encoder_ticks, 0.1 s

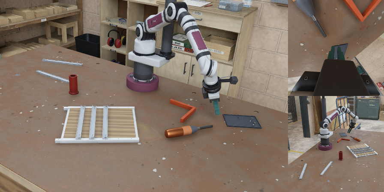R joints -58 54 74 9 76 85, 156 456 81, -45 13 -88, -82 -46 35, 9. Camera 1260 739 690, -77 -44 -46, -52 85 6
1389,2661,2887,2148,2908,3010,9

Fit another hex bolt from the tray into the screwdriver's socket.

1299,2642,2890,2083,2854,3232,9
